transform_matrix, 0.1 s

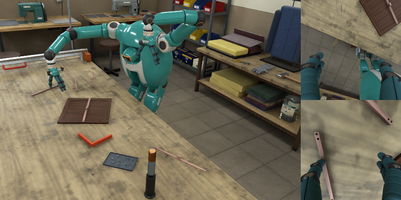R 562 -330 33, -1 14 -99, -3 99 14, 126, tips 0 -74 146, 12 73 146, -12 73 146. L 330 290 340, 0 0 -100, 0 -100 0, 126, tips 0 75 145, 12 -74 147, -12 -74 147. Base. Camera 1582 1236 890, -72 -52 -47, -61 79 5
right matrix: -0.999 -0.032 -0.010 0.562 -0.033 0.990 0.139 -0.330 0.005 0.139 -0.990 0.033; gripper: 0.126; thumb: 0.000 -0.074 0.146; index: 0.012 0.073 0.146; middle: -0.012 0.073 0.146
left matrix: 1.000 0.000 -0.004 0.330 0.000 -1.000 -0.001 0.290 -0.004 0.001 -1.000 0.340; gripper: 0.126; thumb: 0.000 0.075 0.145; index: 0.012 -0.074 0.147; middle: -0.012 -0.074 0.147
base: 0.000 0.000 0.000

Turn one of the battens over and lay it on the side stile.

right matrix: -0.999 -0.033 -0.008 0.562 -0.034 0.989 0.146 -0.333 0.004 0.146 -0.989 0.031; thumb: 0.000 -0.074 0.145; index: 0.012 0.072 0.147; middle: -0.012 0.072 0.147
left matrix: 1.000 0.000 -0.005 0.330 0.000 -1.000 -0.001 0.290 -0.005 0.001 -1.000 0.339
